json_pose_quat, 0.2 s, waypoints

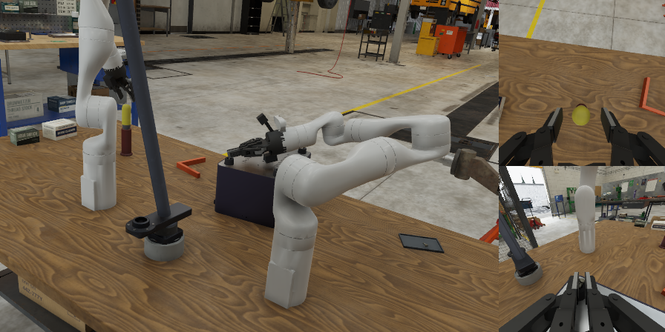R 317 25 192, -68 68 -28, 72 69 -8, 8. L 406 618 239, 49 8 -87, 16 -99 0, 57. Camera -730 -706 627, 79 51 -35, 57 -82 10
{"right": {"position": [0.317, 0.025, 0.192], "rotation": [0.563, -0.337, -0.726, -0.207], "gripper": 0.008}, "left": {"position": [0.406, 0.618, 0.239], "rotation": [0.019, -0.963, -0.077, -0.257], "gripper": 0.057}}

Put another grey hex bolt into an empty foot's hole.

{"right": {"position": [0.318, 0.025, 0.191], "gripper": 0.000}}
